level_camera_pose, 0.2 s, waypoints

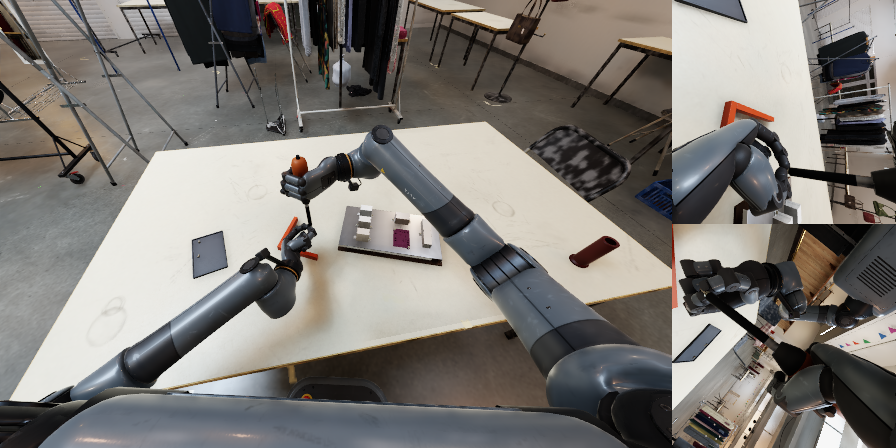R -132 343 417, -94 6 32, -32 2 -95, 0, tips 38 58 105, 24 37 70, 6 36 69, -13 33 63. L -69 493 397, 65 -15 74, 53 -61 -59, 0, tips 16 -40 107, 24 -50 109, 6 -45 65, -13 -42 58. Base. Camera 601, 0 77 64, 100 0 0
R467586354406506532468502405000t500500500i500500500m500500500r500500500 L483623349565485574553439441000t500500500i500500500m500500500r500500500 B500500500

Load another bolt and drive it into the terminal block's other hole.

R467586354405506531469503405000t499502499i499509486m503509489r501511491 L483623349566486573553439441000t502497498i500504498m500501501
